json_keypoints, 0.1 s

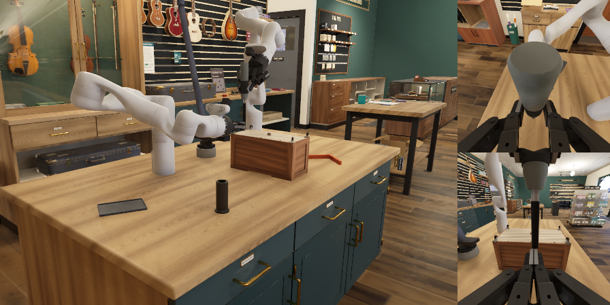R 413 -255 239, -9 99 -12, 100 9 0, 0. L 410 -218 380, 11 -76 -64, -99 -14 0, 30. Camera 1226 -1304 464, -62 75 -24, 77 64 1
{"right": {"points": [423.5, -374.1, 252.3, 402.7, -256.3, 238.5, 422.6, -254.5, 238.5]}, "left": {"points": [397.0, -126.4, 456.4, 385.4, -221.2, 379.6, 434.8, -214.1, 379.6]}}

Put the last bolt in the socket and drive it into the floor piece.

{"right": {"points": [423.2, -374.3, 253.4, 395.5, -257.1, 239.5, 429.3, -254.0, 239.6]}, "left": {"points": [397.1, -127.4, 456.6, 400.8, -219.9, 379.6, 420.6, -217.0, 379.7]}}
